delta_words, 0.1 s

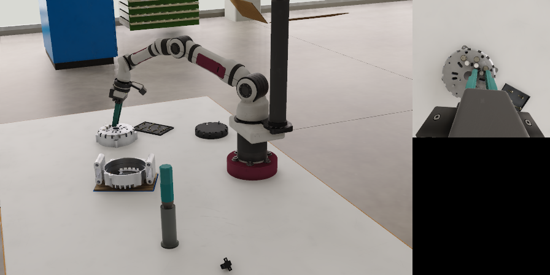R -371 737 2079, -25 97 3, 13 0 99, 19. Camera 1561, -1 36 93, 100 2 0

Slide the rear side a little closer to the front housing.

R right 0 tipaway 0 close 19
